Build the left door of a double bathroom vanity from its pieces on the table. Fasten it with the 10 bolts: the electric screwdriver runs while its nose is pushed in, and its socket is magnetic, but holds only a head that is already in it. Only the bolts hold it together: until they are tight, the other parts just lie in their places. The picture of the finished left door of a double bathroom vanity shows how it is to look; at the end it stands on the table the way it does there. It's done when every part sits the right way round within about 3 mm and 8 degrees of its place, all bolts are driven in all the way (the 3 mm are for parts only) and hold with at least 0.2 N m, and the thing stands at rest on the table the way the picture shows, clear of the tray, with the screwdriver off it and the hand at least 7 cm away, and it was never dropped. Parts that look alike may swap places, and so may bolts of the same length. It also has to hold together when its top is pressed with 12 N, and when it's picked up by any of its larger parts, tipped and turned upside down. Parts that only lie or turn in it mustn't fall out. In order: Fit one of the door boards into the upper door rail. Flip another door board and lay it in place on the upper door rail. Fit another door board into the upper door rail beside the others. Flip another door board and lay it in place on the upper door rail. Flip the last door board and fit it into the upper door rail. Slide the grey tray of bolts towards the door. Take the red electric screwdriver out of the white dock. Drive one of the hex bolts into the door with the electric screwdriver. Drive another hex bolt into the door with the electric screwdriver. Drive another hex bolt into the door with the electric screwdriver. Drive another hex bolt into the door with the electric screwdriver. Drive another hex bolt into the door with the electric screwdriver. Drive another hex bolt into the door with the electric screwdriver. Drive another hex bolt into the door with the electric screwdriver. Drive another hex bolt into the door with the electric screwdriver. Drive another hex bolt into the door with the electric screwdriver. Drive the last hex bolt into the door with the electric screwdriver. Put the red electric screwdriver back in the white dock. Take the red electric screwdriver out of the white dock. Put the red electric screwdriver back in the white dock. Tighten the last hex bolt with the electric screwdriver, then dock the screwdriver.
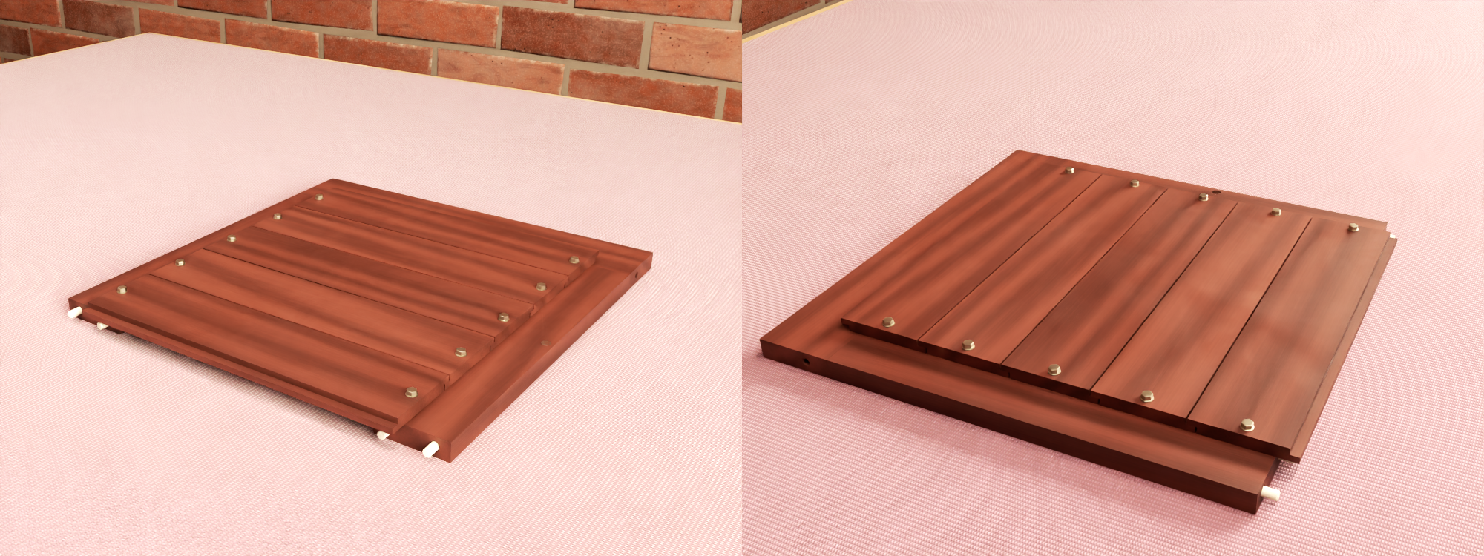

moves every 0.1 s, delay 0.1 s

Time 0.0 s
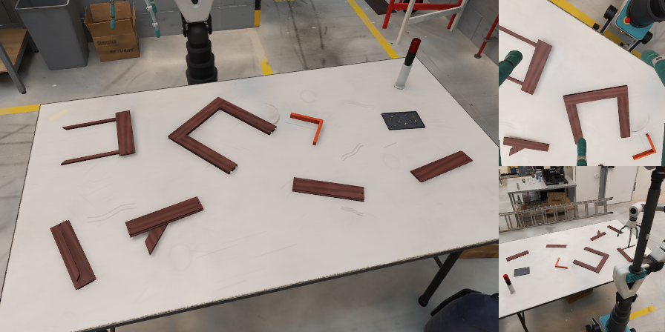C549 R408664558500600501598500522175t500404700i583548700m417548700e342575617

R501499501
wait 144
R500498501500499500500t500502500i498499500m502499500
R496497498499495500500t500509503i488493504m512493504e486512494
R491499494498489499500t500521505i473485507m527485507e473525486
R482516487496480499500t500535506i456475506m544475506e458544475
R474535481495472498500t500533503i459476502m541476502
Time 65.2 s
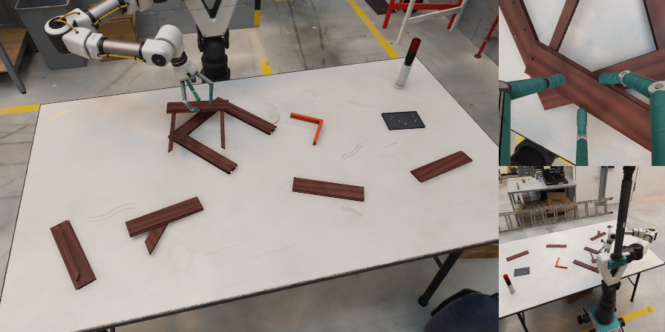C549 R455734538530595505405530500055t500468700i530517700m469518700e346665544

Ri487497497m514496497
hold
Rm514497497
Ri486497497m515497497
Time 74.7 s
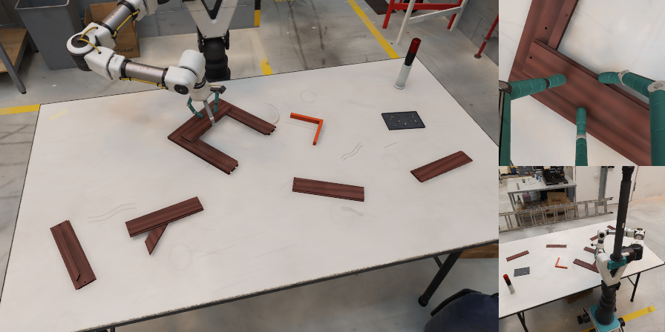C549 R461745531513596524439526425054t500468700i530516700m470517700e366672529

R498501502
R498501503
R497500503m544494486
R497501503i455497486
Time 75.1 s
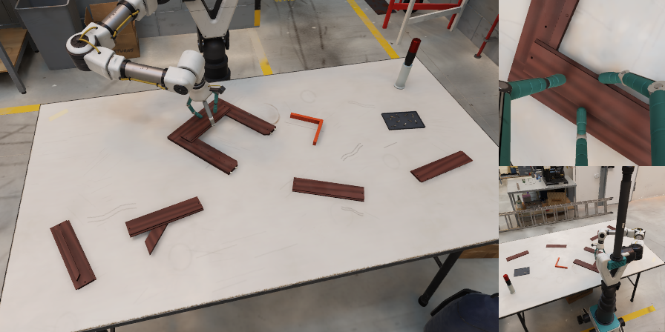C549 R461746532513596524439526425043t500468700i519516697m480516698e365672530

R499502503i505502503m494502503
Ri518502506m481503506
Ri521502506m478503506
Ri522502505m482504504
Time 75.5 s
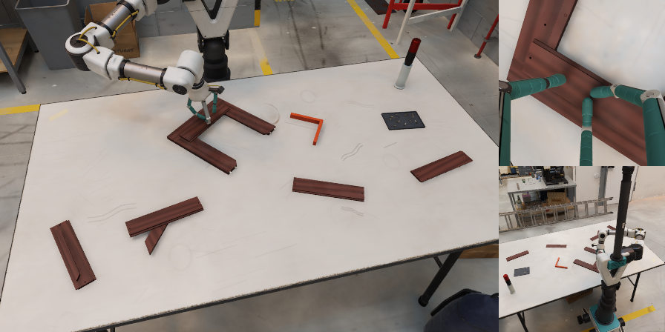C549 R460746532512596524439526426038t500468700i513515697m482515698e365672530

Ri520503504m487502502
Ri520503503m490502501e501531510
Ri519504503m491501501
Ri516505503
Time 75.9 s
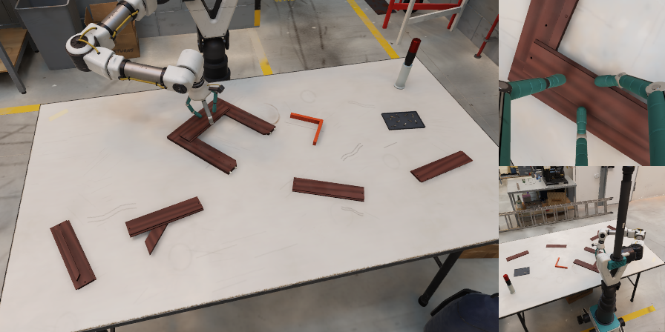C549 R460746532512596523439526425054t500468700i530516700m470517699e365673530

Ri497500500m497500501
Ri491499499m498501501
Ri491498499
Rm499501501
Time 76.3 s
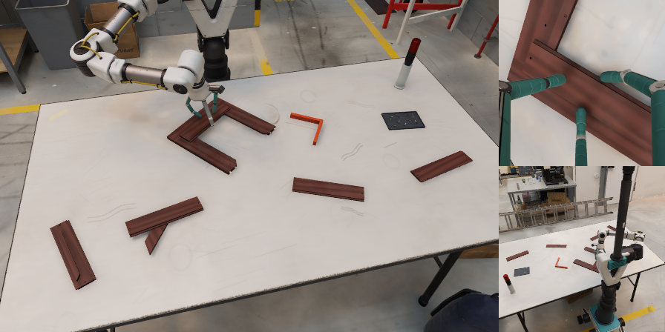C549 R460746532512596524439526425055t500468700i531517700m469516699e366680532

hold
Rm500501502
hold
Rm500502502
Rm500502501
Rm501502501
Ri498500499
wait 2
Rm502502501
R501502502i501500501
Rt500498500i502501501m501503501
R502502503t500495500i504502501m498505501
Rt500499500i501500500m499503501
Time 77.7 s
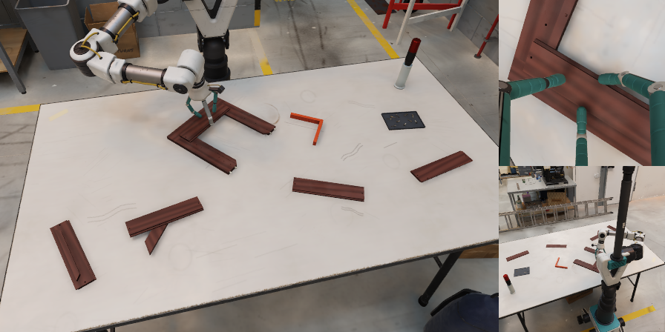C549 R460746532512596524439526425054t500466700i529517700m471516700e366680532

R502502503t500495500i506503500m494506500
R502502503t500499500i503501500m497504501
R502502503t500494500i506503500m491507501
R502502503i504502500m490507501
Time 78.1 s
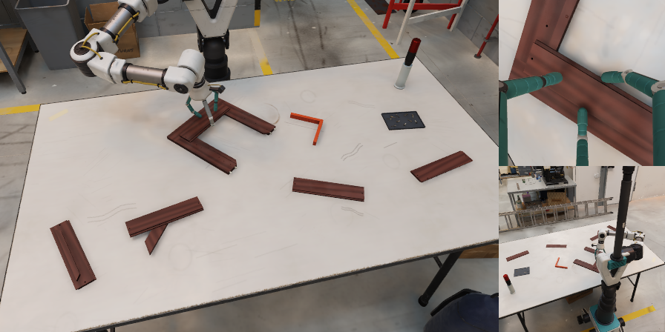C549 R461746532512596524438526425062t500462700i534519700m470519699e366680532

Rt500496500m488507501
Rm488507501
Rm489506501
Rt500498500i502502500m500499500
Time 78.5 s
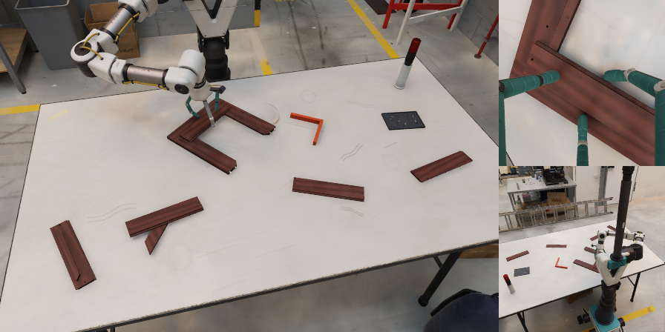C549 R461746533512596524439526426076t500458700i537521700m458526700e366680532

Rm504497500
Rm504496500
hold
Rm501499500
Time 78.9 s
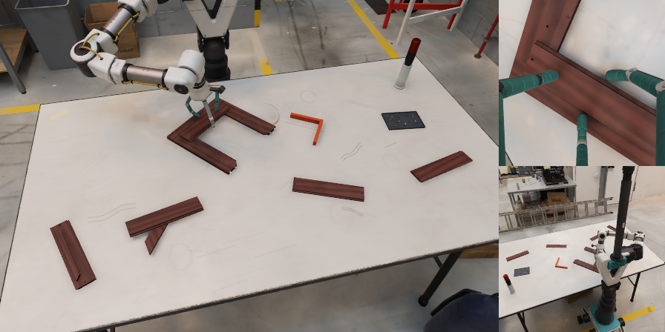C549 R461746533512596524439526425076t500456700i538522700m461522700e366680532

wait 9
R500496501
R500489500
R499482499t500497500i502501500m499501500
R499477499
R499477499t500498500
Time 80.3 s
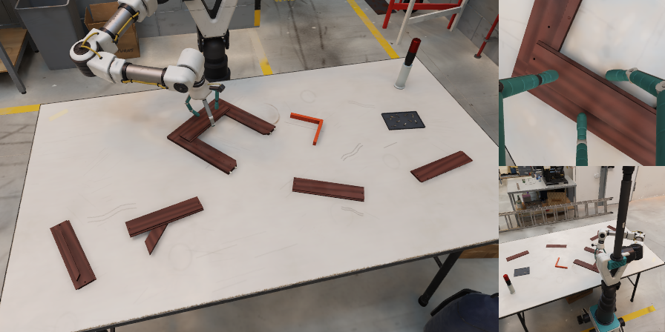C549 R461744533513596524439526426077t500455700i539523700m461522700e366679532

R500483500
hold
hold
hold
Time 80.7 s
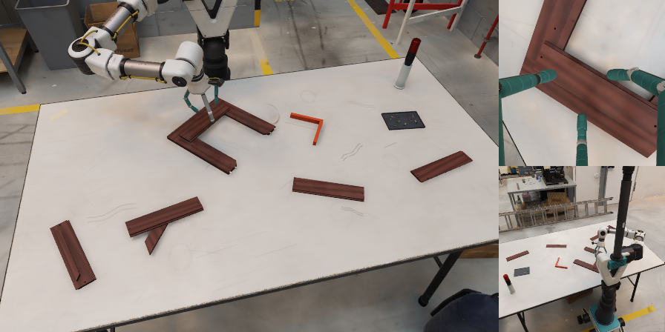C549 R460738532513596524439526425079t500454700i540523700m460523700e365677531

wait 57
R501498501
Re499504497
Re499509495
R500498501e499514493
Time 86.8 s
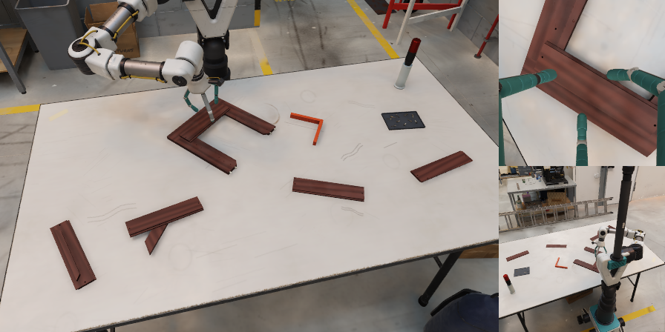C549 R460738532512596524439526425079t500454700i540523700m460523700e366677531

Re499516492
Re499517491
Re500518490
R501499501e501518489
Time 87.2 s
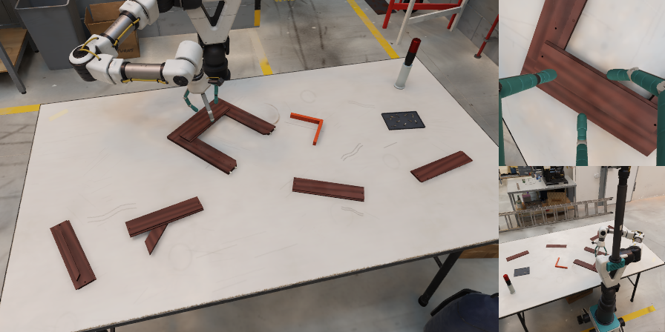C549 R460738532513596523439526425079t500454700i540523700m460523700e366683527

Re501518490
R501500501e501516491
hold
Re500510495
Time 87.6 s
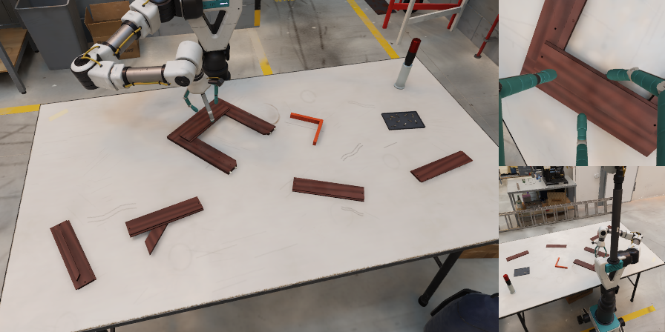C549 R460738532513596524439526426079t500454700i540523700m460523700e366688524

hold
hold
hold
hold
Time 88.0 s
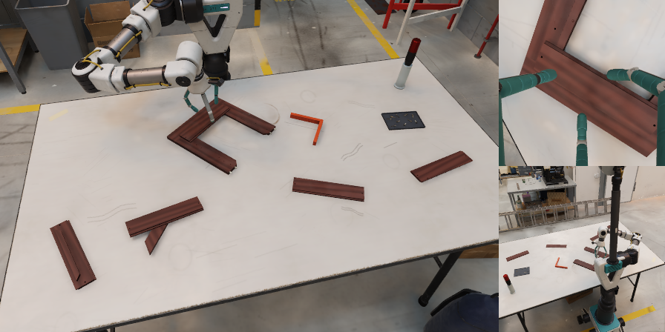C549 R460738532512596524439526425079t500454700i540523700m460523700e367690523

hold
hold
hold
hold
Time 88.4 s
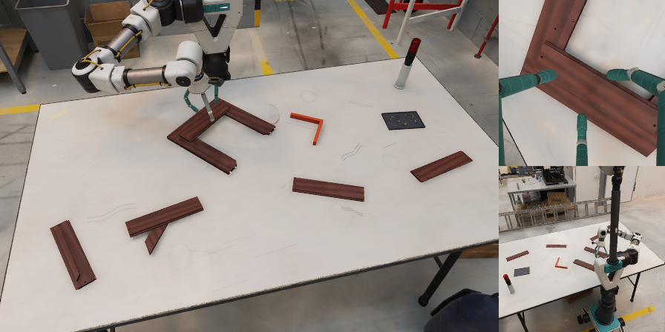C549 R460738532512596524439526425079t500454700i540523700m460523700e367690523

B500500501
B500502507
B500505517
B500509528
B500512538
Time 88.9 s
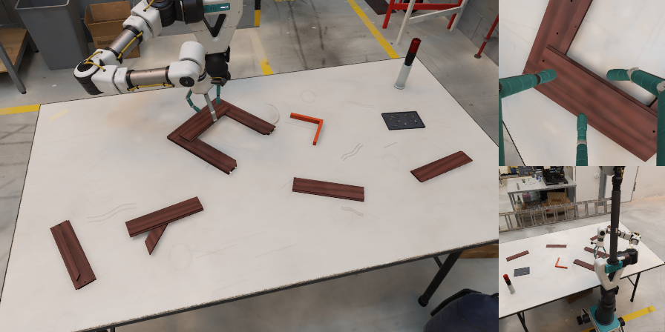C549 R464738532512596524441527424079t500454700i540523700m460523700e370690521

B500515548
B499517556
B499519564
B499521571
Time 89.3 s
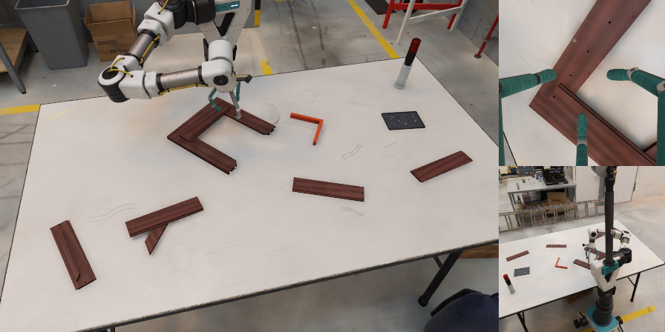C549 R485738536508596525452526416079t500454700i540523700m460523700e392690511

B499522576
B498524580
B498525584
B499526586
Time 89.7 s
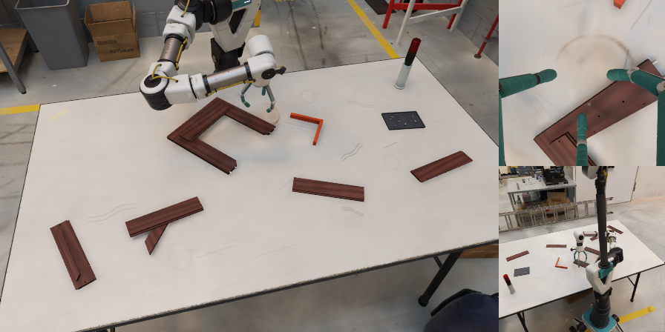C549 R514738546503596527472526408079t500454700i540523700m460523700e427690502

B499526586
B499526584
B498525581
B498523577
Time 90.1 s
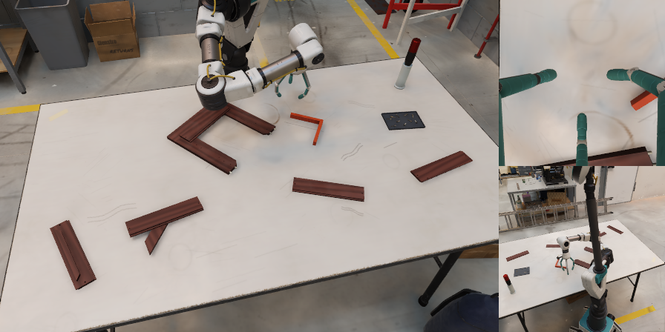C549 R545738565496596526495526404079t500454700i540523700m460523700e470690501

B498521572
B499519566
B499518559
B500516551
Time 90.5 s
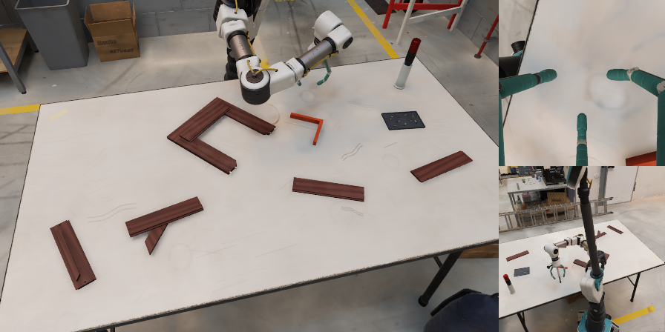C549 R564738585491596525515526405079t500454700i540523700m460523700e505690508

B500513541
B500509531
B500506520
B500502510
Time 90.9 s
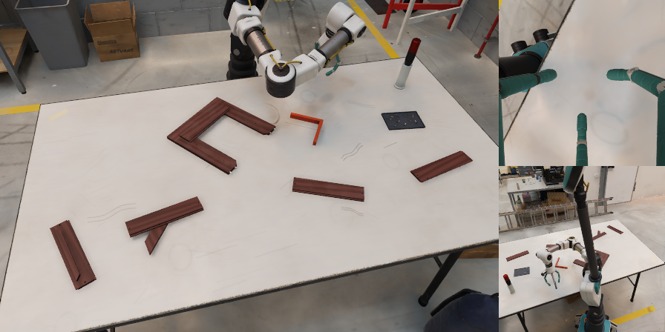C549 R574738600488596523525526407079t500454700i540523700m460523700e527690517

hold
hold
hold
hold
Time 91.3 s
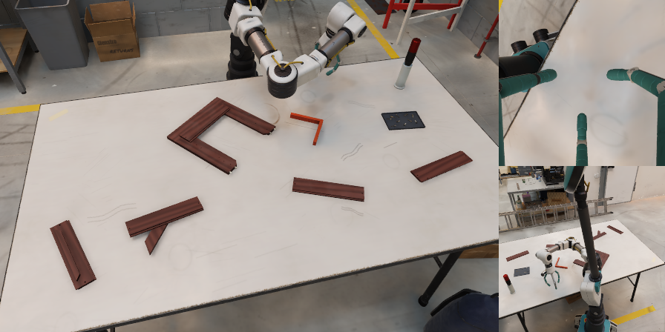C549 R574738598488596524526526407079t500454700i540523700m460523700e527690517

hold
hold
hold
hold
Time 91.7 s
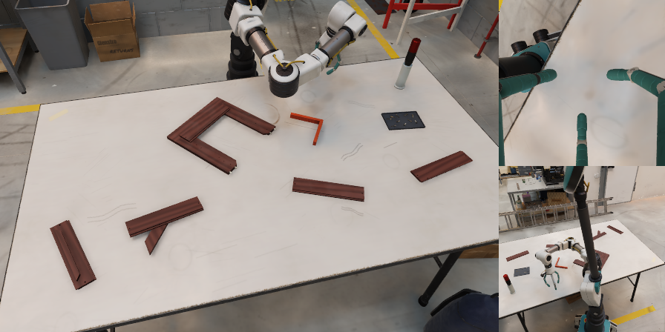C549 R575738600488596523526526407079t500454700i540523700m460523700e529690518

hold
hold
hold
hold
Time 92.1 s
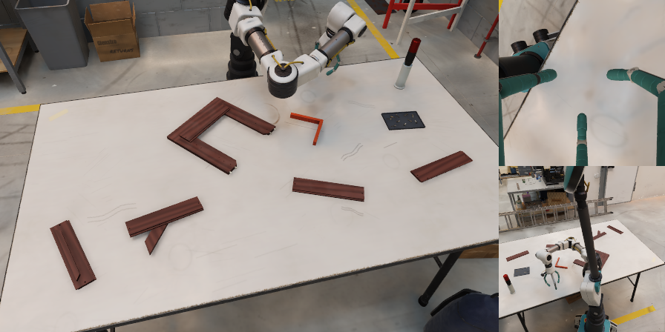C549 R574738599488596524526526407079t500454700i540523700m460523700e528690517

hold
hold
R499499501
hold
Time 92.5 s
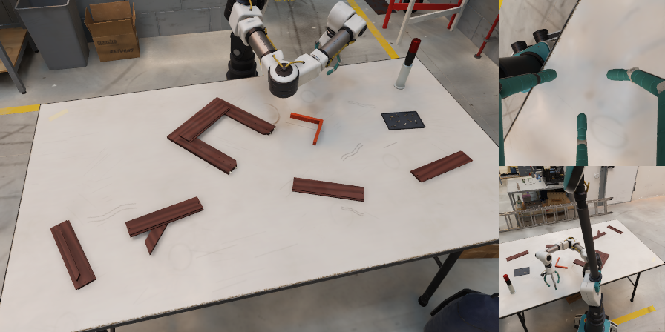C549 R574738600488596524526526407079t500454700i540523700m460523700e528690518

hold
hold
hold
hold
